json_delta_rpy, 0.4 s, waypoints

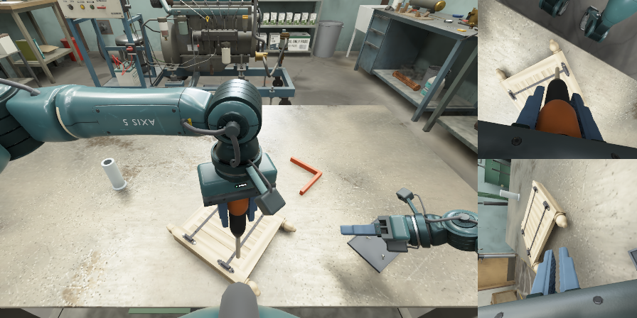R 404 -264 98, 29 82 -49, 32 -56 -76, 8. L 344 3 245, -1 -1 -100, -26 97 0, 37. Base. Head 0 41. Camera 114 0 582, 75 0 -66, 0 -100 0

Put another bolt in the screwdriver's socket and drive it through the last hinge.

{"right": {"position": {"x": 17.6, "y": -47.0, "z": -11.0}, "rotation": {"roll": -6.4, "pitch": 34.8, "yaw": -34.3}, "grip": 0.08}, "left": {"position": {"x": -4.8, "y": 15.6, "z": -36.1}, "rotation": {"roll": 0.2, "pitch": 0.1, "yaw": 0.0}, "grip": 0.25}}
